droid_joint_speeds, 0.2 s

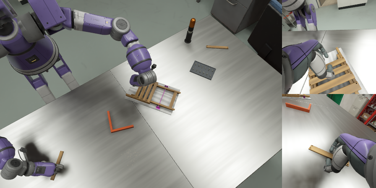R joints 50 33 -30 74 73 -62 -35, 512 -180 5, -17 16 -97, 70 72 0, 16, tips 17 25 106, 17 68 108, 6 43 74, -10 40 66. L joints 74 61 -69 71 -93 99 48, 373 454 55, -1 30 -95, 81 56 17, 16, tips 17 -25 106, 17 -68 107, 7 -44 74, -10 -41 66. Torso joints 454. Base. Camera 896 149 1100, -39 23 -89, 55 83 -3

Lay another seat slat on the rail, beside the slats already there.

[-0.03, 0.04, 0.01, 0.08, 0.02, -0.03, 0.05, 0.84, 0.000, 0.000, 0.000, 0.000, 0.000, 0.000, 0.000, 0.000, 0.000, 0.000, 0.000, 0.000, 0.00, 0.00, 0.00, 0.00, 0.00, 0.00, 0.00, 0.84, 0.000, 0.000, 0.000, 0.000, 0.000, 0.000, 0.000, 0.000, 0.000, 0.000, 0.000, 0.000, 0.000, 0.000, 0.000, 0.00]
